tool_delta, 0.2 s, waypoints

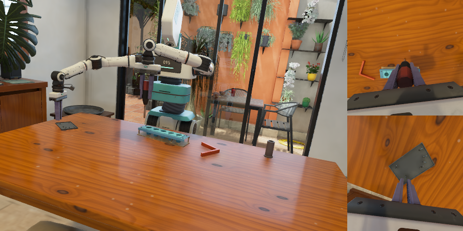R -676 457 1550, 0 100 0, -9 0 -100, 12. L -124 230 1334, 1 100 1, -94 1 33, 34. Base. Camera 500, 2 23 97, 100 -10 0

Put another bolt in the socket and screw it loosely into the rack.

R500501505500500500500 L500500499500500500466 B500500500
